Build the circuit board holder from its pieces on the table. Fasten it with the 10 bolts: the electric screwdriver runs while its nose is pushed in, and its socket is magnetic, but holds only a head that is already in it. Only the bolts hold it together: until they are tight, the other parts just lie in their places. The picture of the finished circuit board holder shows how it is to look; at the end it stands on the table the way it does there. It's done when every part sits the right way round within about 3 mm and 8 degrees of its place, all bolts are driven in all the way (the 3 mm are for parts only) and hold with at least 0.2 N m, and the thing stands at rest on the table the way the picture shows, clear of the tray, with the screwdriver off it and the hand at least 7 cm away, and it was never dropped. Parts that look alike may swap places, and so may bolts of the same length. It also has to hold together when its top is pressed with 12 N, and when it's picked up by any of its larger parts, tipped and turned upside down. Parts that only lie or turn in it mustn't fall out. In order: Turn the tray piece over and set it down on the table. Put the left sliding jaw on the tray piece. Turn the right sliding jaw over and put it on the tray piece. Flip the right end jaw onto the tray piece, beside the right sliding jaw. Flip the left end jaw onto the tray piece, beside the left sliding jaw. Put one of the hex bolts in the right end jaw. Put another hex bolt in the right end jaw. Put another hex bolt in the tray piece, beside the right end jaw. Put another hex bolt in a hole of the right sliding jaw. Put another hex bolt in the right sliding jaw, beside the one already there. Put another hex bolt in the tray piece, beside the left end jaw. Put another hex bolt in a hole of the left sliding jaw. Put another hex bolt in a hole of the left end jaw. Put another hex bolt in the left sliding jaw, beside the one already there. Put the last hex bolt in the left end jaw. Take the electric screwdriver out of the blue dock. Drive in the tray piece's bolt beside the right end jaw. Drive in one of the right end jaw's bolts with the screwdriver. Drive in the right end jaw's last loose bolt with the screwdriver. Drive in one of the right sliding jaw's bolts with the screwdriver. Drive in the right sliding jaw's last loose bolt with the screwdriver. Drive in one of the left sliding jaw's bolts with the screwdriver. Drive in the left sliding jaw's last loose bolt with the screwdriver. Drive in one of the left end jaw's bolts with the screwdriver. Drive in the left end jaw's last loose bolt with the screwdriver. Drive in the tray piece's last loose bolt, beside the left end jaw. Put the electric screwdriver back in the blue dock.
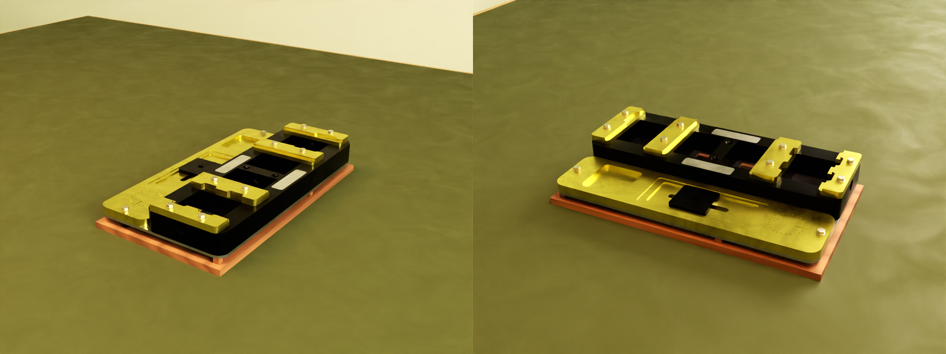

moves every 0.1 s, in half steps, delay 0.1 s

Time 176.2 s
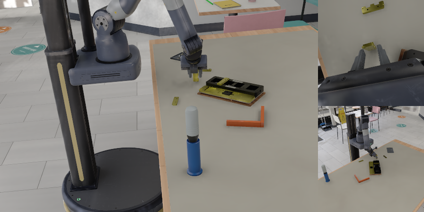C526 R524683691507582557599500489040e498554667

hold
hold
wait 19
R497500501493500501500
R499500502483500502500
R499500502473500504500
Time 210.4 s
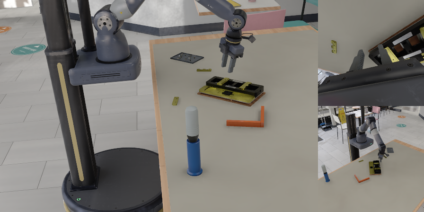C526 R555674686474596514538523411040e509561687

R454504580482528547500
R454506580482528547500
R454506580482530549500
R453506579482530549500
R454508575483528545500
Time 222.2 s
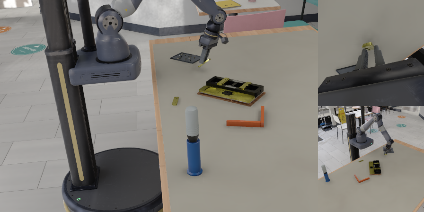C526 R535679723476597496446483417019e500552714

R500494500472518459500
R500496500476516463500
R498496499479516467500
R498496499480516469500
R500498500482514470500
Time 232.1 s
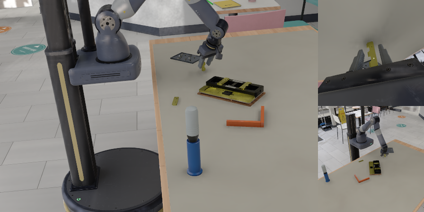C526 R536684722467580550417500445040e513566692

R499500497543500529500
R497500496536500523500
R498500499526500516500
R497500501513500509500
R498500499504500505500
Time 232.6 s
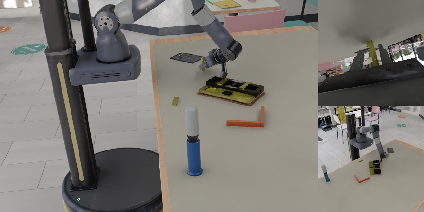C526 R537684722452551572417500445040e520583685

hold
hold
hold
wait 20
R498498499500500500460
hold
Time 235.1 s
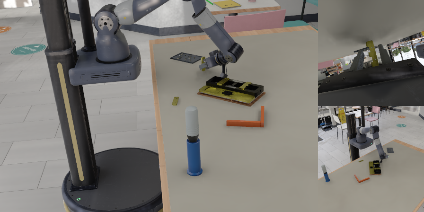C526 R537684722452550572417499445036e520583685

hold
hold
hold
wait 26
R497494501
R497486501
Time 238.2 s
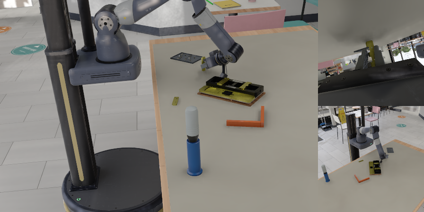C526 R537684722452550572417499445019e520583685

R502476492501496494500
R510464480500490487500
R521460464498480477500
R533466445499470463500
R540472431501464455500
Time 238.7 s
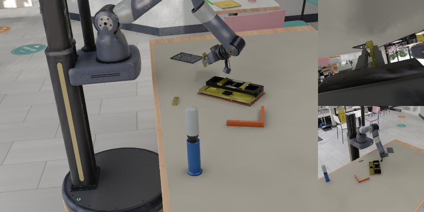C526 R540676716451557566424510436019e516575684

R542478427499462454500
R544482428497462453500
R543486430497462453500
R544488428497462453500
R543490430499462454500
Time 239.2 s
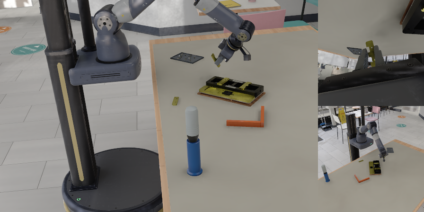C526 R553671696460577550462536415019e513570679

R544492428500462453500
R542494427498462452500
R540494431497464453500
R541494429498464452500
R541494429499464454500
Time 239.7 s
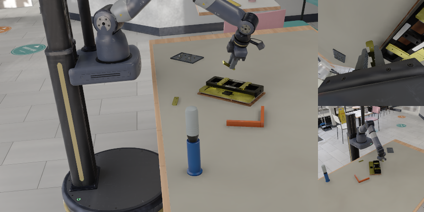C526 R565669677482591538513541410019e509566673

R541496429499462454500
R541500429498462452500
R540500431498464452500
R543504430498464452500
R543508430497462453500
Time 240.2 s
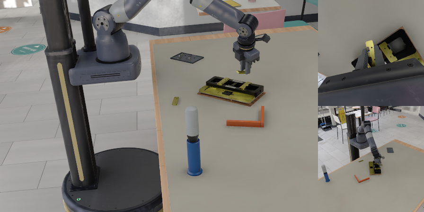C526 R577669657510593536558524422019e507568663

R537514436497466458500
R530520450500472466500
R519522467499482475500
R508522484500492487500
R500518496
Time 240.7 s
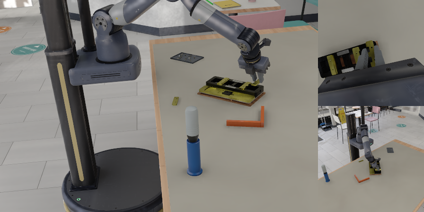C526 R586674644529587541580501440019e507578654

R498514499
R498508499498500499500
hold
hold
R499498502
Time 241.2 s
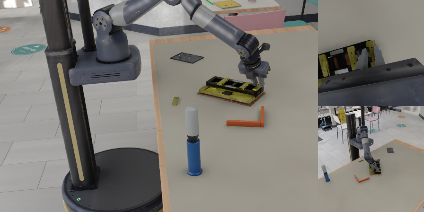C526 R586678643529587540580500440019e508579654

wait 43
R497500501
R497504501
R497506501
R497504501
hold
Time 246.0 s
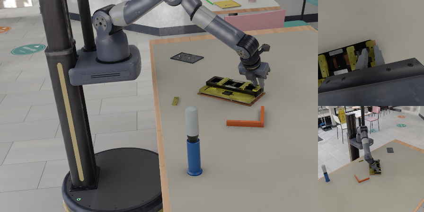C526 R586679643529587540580500440019e508580654

R497500501
hold
R499500502
R500500500
R498500499
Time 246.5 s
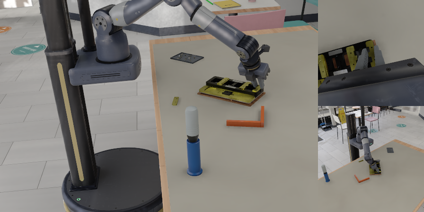C526 R586679643529587540580500440019e508580654

R497502501
hold
hold
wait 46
R499502502500500500515
R499502502500500500509
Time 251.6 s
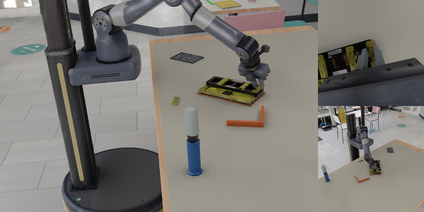C526 R586680643529587540580500440025e508580654

hold
hold
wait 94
R497494501
R497488501
R494478499502502501512
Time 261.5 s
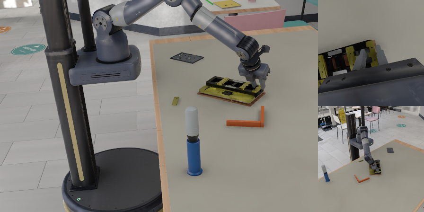C526 R586679644529587540580500440028e508580654

R484464501504510509500
R468458501509520518500
R449466503512532529500
R436478501515542537500
R432486501518544539500
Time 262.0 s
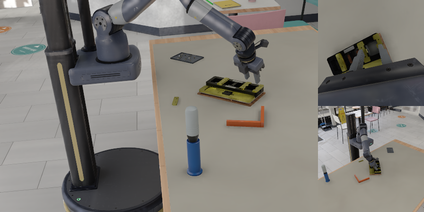C526 R576671644521588542561521424040e503571654

R433492499518544539500
R432494501517544540500
R429494502517546540500
R429494502517546540500
R432496501517544540500
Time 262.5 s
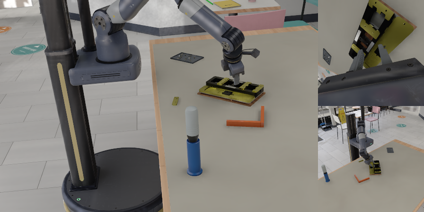C526 R557669643508586550511549414040e498565651

R432500501519544541500
R432500501517546540500
R431500503517546540500
R431500503518544539500
R433504504518544539500
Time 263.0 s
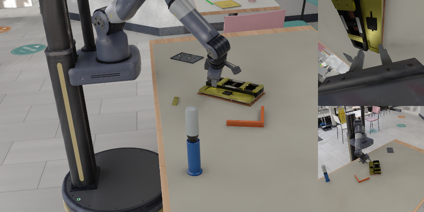C526 R538670644501578562455556431040e492564646

R434504502517544540500
R432504501517544540500
R432506501516546540500
R432508501517544538500
R434510502518544539500
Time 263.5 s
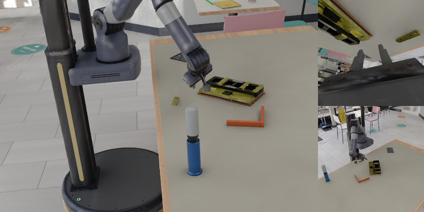C526 R520672644503568573413539468040e485563638

R433514504517544540500
R433516504517544540500
R434520502517544538500
R443526502515538532500
R462528500509526522500
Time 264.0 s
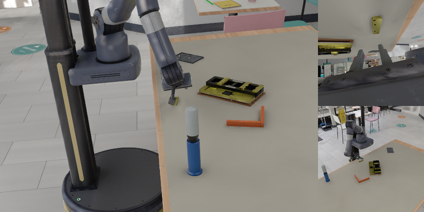C526 R502677644513558580401506511040e475567629

R479528501504514513500
R491522500
R497514501
R500506500
hold
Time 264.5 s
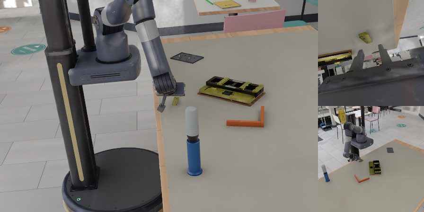C526 R500682644514557581402500518040e474571626

hold
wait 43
R501504503
R501514503
R501520503
R501516503
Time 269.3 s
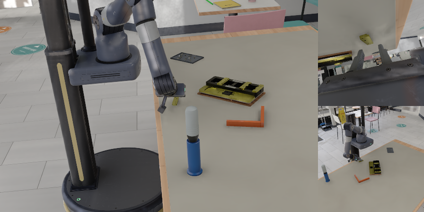C526 R500684644514557581402500517040e475573625

R499510502
R499508502
R500508500
hold
R500502500
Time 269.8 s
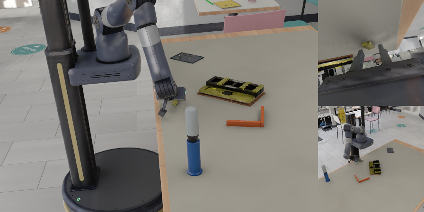C526 R500687644514557581402500517040e476575624

hold
R499500502
R499500502
R499500502500500500460
hold
hold
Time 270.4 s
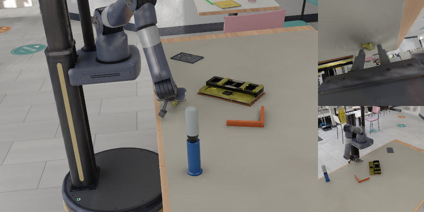C526 R500688644514557581402500517026e476575624

hold
hold
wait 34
R500492500
R500486500498498499500
R501478498493486487500
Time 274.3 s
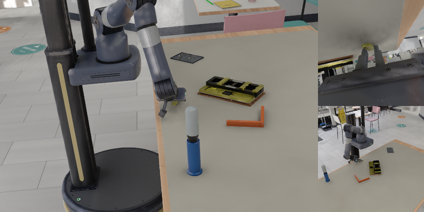C526 R500687644514557581402500517019e476574625

R504474493484472474500
R505476489479464467500
R506484488475460465500
R508488488475458462500
R506490488475458462500
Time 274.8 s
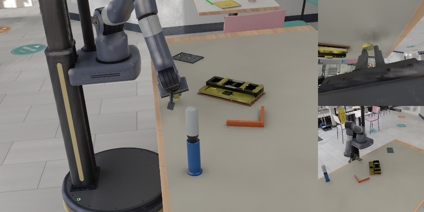C526 R502681642508568573405527485019e477565631

R506490488475458462500
R506492488475458462500
R506492488475458462500
R507492486475458462500
R507492486475458462500
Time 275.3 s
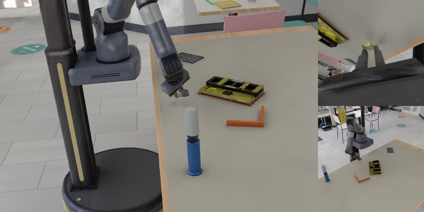C526 R504679638509581559434549443019e475557637

R506492488475458460500
R506494488476458463500
R506494488475458462500
R508494488475458462500
R506496488475458462500
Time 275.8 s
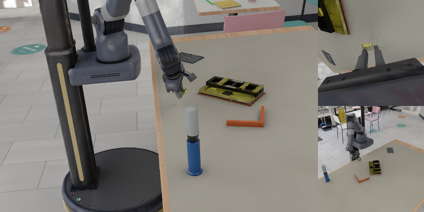C526 R506678634519588544483547414019e472551641

R507496486475458460500
R507496486475458460500
R506498488475460462500
R506500488476460463500
R506502488476460463500
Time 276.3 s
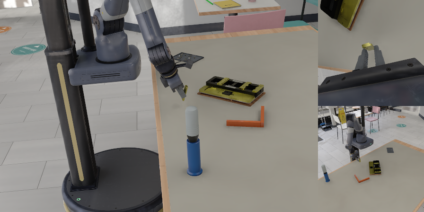C526 R508677630536587535532523408019e468550640

R504508488477462466500
R502512492483474476500
R502514496491486486500
R501514498496494495500
R500510500
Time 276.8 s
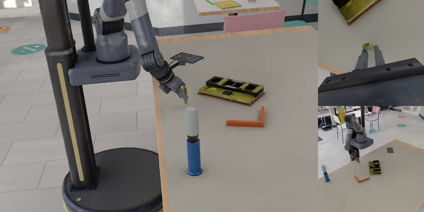C526 R509680628547582533557500418019e467553635

R501504503
hold
hold
hold
hold
hold
hold
hold
R500500500
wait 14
R500502500
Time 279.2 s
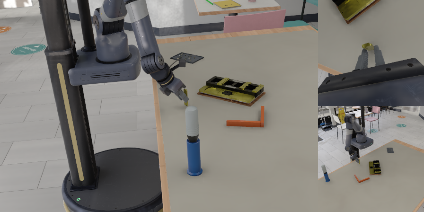C526 R509681628547582533557500418019e468554635

R500506500
R500506500
R499504502
hold
R497502501
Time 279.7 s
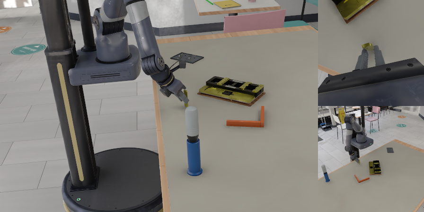C526 R510682628547582533557500418019e468555634

hold
R500500500
R502500501
hold
R500500500
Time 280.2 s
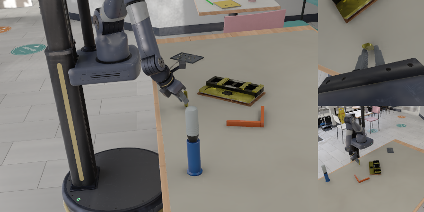C526 R510683628547582533557500418019e468555634

hold
R497500501
hold
R499500502
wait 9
R500500500500500500521
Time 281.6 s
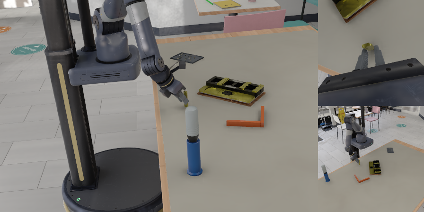C526 R509683628547582533557500418019e468555634

hold
hold
hold
hold
hold
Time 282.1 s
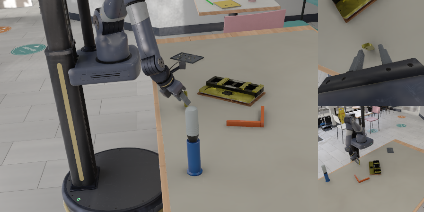C526 R509683628547582533557500418040e468555634

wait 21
R499500502499500502500
R501500503493500510500
R501500503488500519500
R500500504481500528500
R498500504477500536500
R501498503475500536500
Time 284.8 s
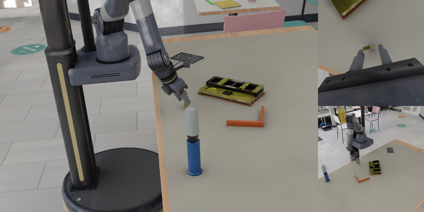C526 R509683628532592523557500418040e473550642

R502500501476500533500
R501500503480500530500
R502498501480500530500
R502498501479500532500
R499500502478500534500
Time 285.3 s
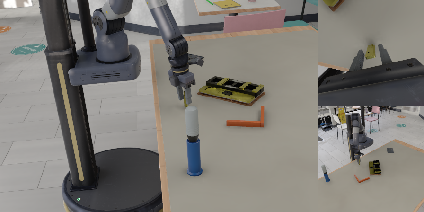C526 R510683628502600502557500418040e483549653

R499502502473500540500
R501500503468500544500
R502500501466500548500
R502500501465500550500
R501502503463500551500
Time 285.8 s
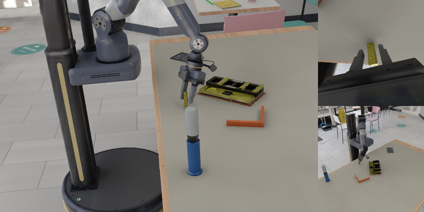C526 R511684629464590475558501418040e499558663

R501500503465500550500
R501500503470500545500
R499500502473500540500
R499500502478500529500
R500500500485500520500
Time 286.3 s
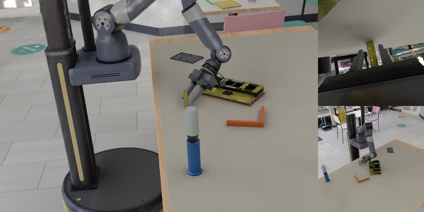C526 R511684629432557453557500418040e514577670

R498500499
hold
R497500501500500500500
hold
hold
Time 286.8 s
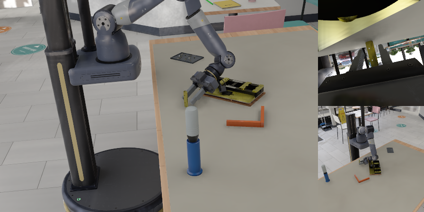C526 R511684629429550450557500418040e515580670

R498498499
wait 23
R496498500
hold
hold
R498500499500500500460
